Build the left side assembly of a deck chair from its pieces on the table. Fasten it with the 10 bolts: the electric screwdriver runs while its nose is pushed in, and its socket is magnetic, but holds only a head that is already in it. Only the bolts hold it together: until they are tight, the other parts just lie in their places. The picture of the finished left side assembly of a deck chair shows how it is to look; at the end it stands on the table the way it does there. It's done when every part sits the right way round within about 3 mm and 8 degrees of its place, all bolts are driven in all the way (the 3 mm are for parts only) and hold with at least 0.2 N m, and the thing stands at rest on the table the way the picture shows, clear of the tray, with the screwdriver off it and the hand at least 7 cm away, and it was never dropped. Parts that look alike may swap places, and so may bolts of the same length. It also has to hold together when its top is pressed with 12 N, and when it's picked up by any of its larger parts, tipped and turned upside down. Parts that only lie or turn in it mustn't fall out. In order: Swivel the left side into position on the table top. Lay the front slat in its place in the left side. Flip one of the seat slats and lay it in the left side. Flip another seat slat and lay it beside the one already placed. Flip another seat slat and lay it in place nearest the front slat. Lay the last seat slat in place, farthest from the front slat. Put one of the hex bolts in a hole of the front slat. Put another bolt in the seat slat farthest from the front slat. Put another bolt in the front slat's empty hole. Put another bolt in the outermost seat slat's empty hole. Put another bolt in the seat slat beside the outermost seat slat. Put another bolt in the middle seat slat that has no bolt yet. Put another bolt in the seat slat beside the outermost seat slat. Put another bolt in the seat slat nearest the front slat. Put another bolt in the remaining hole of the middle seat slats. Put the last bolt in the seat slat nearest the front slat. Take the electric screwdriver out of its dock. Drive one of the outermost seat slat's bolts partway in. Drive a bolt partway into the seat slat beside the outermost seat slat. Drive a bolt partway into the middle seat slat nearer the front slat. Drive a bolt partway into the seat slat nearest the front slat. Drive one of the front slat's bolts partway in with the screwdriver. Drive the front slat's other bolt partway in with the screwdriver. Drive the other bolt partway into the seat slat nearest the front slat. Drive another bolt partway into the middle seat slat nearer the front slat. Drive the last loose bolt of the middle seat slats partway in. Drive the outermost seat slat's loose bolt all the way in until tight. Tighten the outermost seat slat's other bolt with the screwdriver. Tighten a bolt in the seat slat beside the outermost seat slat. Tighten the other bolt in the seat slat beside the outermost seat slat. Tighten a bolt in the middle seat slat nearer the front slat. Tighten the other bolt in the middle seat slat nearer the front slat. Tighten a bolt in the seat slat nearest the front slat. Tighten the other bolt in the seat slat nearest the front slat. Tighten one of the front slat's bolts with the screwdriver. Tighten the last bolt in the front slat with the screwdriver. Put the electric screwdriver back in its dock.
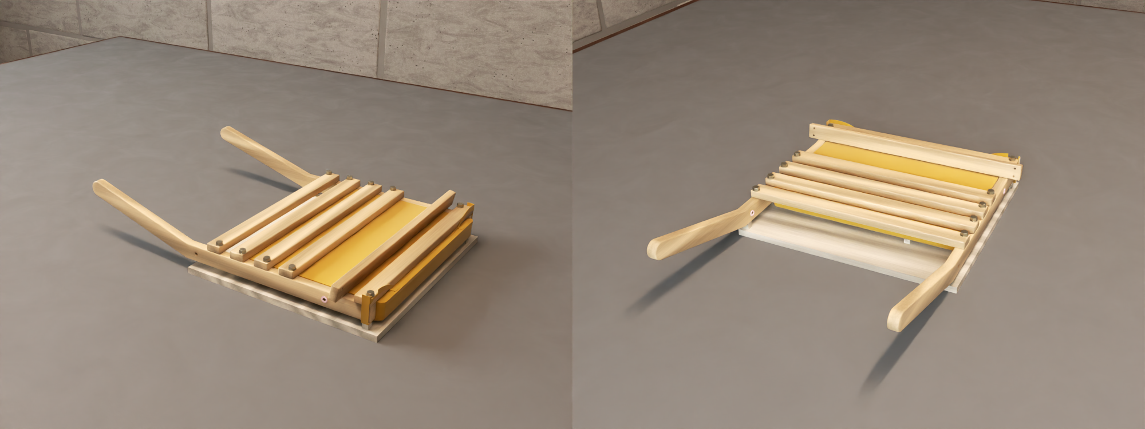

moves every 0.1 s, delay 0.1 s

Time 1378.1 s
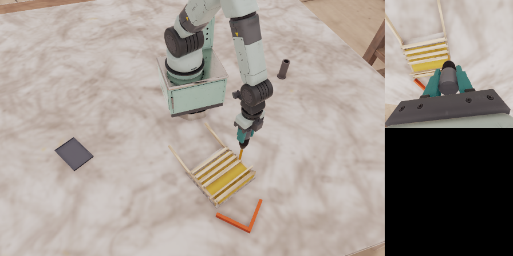C552 R548706399500600501578500563036e522581436

hold
hold
hold
hold
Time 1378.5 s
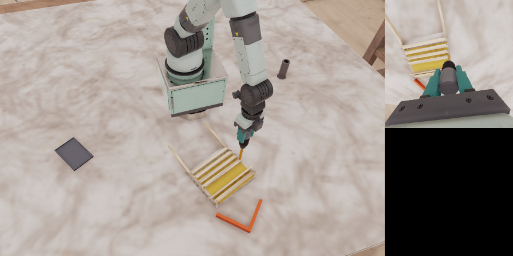C552 R548706399500600501578500563036e522581436

R501500501
R502503502
R503506503
R501503501
R498497500
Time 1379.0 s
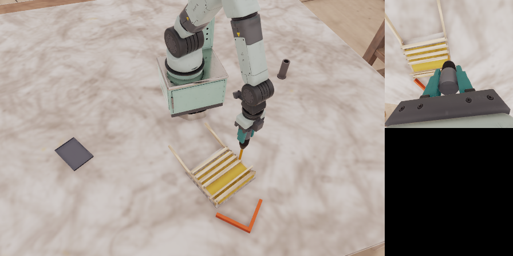C552 R548707399498600500578501563036e523581437

R498497499
hold
hold
hold
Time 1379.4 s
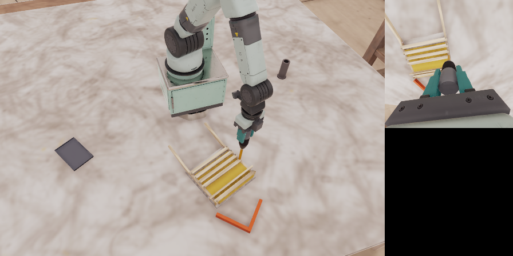C552 R548707399500600501578499563036e521581436

hold
hold
hold
hold
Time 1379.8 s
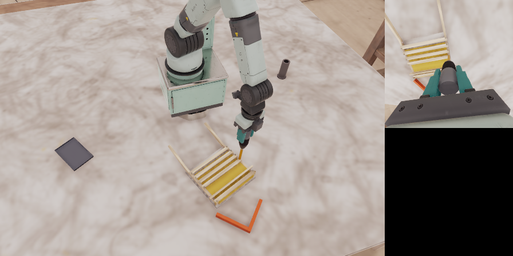C552 R548706399500600501578499563036e521581436

R500499500
R501499501
R502501502
R504506503
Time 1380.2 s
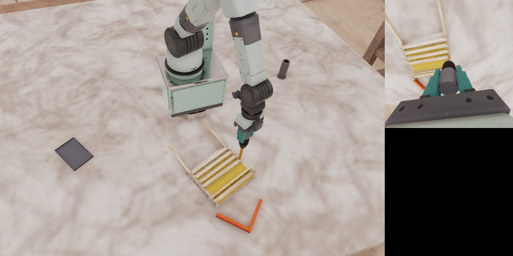C552 R548706399500600501578500563036e521581436

R503505502
R500499500
R499497499
R499499499
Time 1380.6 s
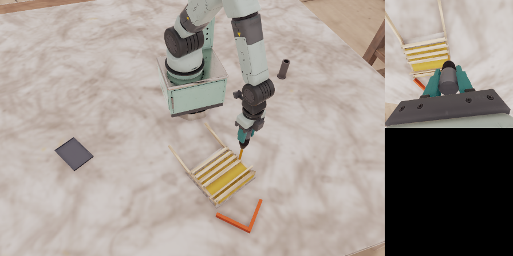C552 R548707399499600500577501563036e522581437

hold
R500499500
hold
hold
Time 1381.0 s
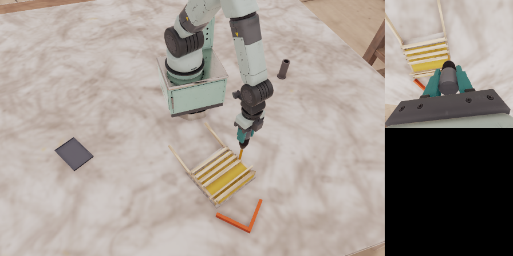C552 R548707399499600501578500563036e522581436

hold
hold
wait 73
R500498500
R500497499
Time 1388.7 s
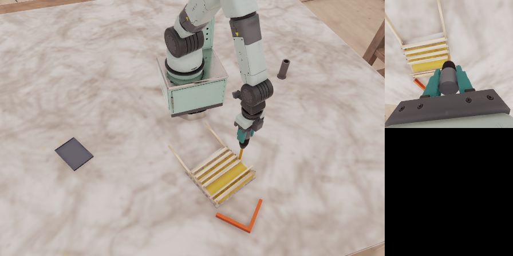C552 R548706399500600501578500563036e522581436

R497497497502500498500
R494497495504500495500
R492498493506500493500e483502487
R491499492506500493500
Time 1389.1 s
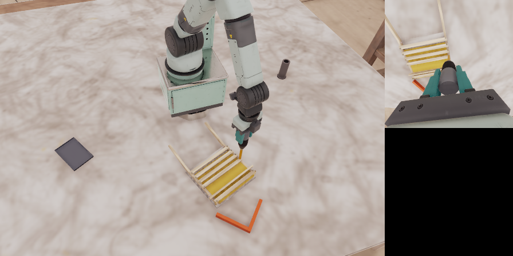C552 R546706397506600507577491563036e516581432

R492499493505500494500
R494499494504500496500
R495500494504500497500
R494500495503500496500
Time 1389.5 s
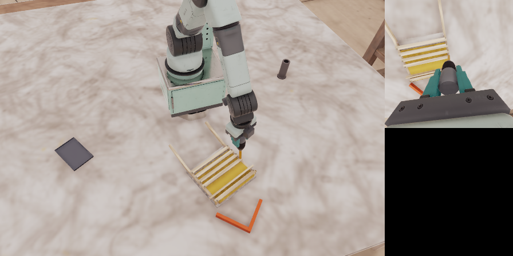C552 R543706394514598515576479562036e510583427

R494500495503501496500
R494501495504500497500
R494501495504500497500
R494501495503500496500
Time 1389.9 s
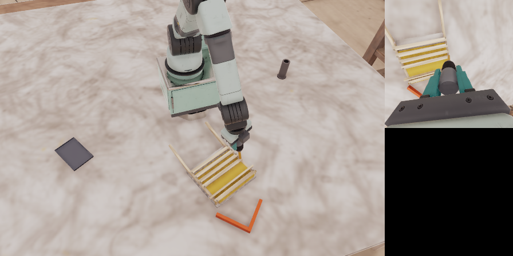C552 R541707392520596520575472560036e506585423

R494501494503500496500
R494501495504500497500
R494500495504500497500
R495500495503500496500
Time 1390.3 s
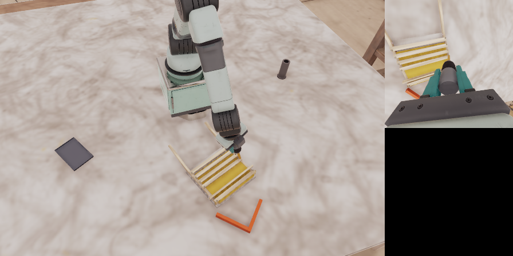C552 R538708390526593526573464558036e502587419

hold
R499498499
R499494499499500501500
R496489496499501502500
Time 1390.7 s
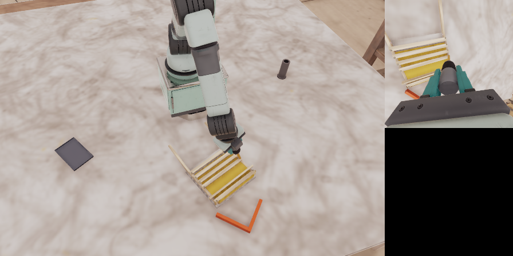C552 R537707389528592527572461558036e499588418

R489485489496501505500
R483485483493500508500
R479489480492500509500
R477494479492500509500
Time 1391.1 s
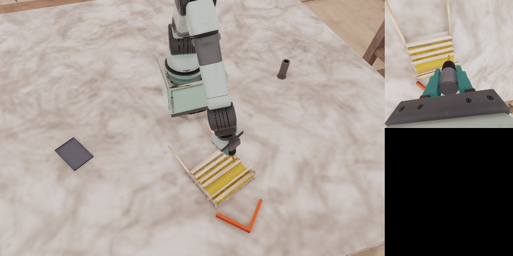C552 R531702382518597519576474560036e501584423

R475496476492500508500
R474497476493500508500
R473499476493500508500
R474500477493500507500
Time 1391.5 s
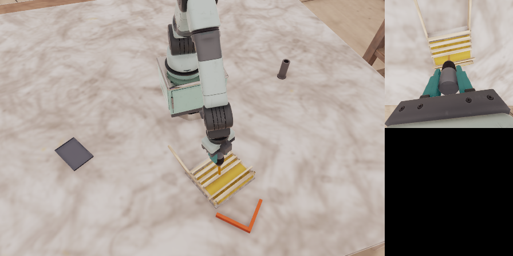C552 R521701373507599509578489562036e502584423

R479500482495500505500
R484499486496500504500
R491499492
R498499498499500501500
